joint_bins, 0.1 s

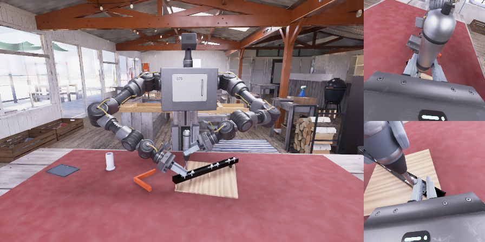R joints 61 43 -99 100 -6 1 -121, 526 -85 74, 30 83 -47, 94 -34 0, 11. L joints 61 23 -73 93 -43 8 -126, 500 -70 171, -7 -88 -47, -100 8 -1, 35. Torso joints 743. Base. Camera 1359 -188 527, -96 11 -24, 11 99 0

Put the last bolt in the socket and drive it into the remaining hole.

128 128 128 128 128 128 128 25 128 128 128 127 128 128 127 1 128 128 128 128
